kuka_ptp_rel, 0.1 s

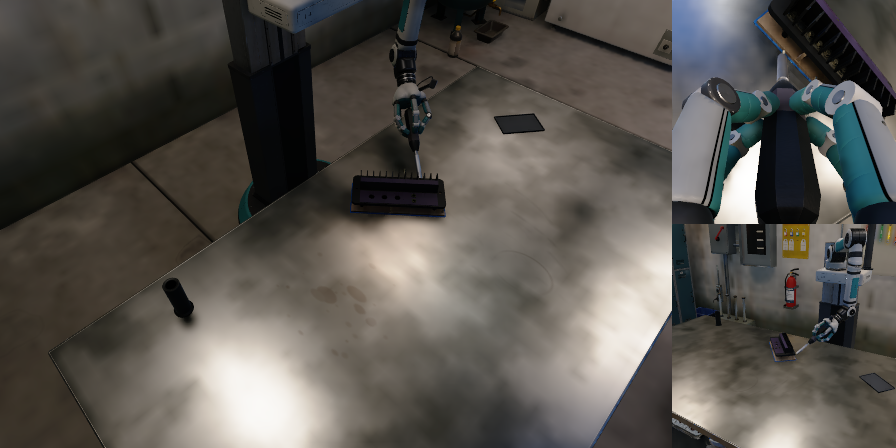R joints -34 66 119 -110 57 -67, 503 58 98, 64 -53 -56, -73 -64 -23, 26, tips 0 -20 145, 19 -6 145, 13 17 146, -13 18 146, -21 -6 145. Torso joints 832. Base. Camera 1103 -917 973, -45 47 -76, 73 69 -1

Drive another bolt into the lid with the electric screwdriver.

PTP_REL {A1 -0.21, A2 -0.04, A3 0.05, A4 0.20, A5 0.00, A6 0.03}
GRIP(11.3)
